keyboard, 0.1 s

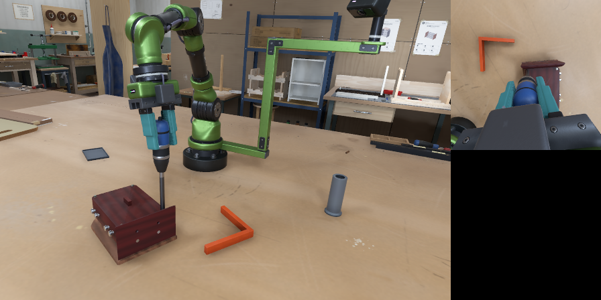R -122 206 590, 16 98 -15, -67 0 -74, 36. Camera 450, 2 35 94, 100 -5 0

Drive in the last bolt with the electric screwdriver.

> a1 r2 x10
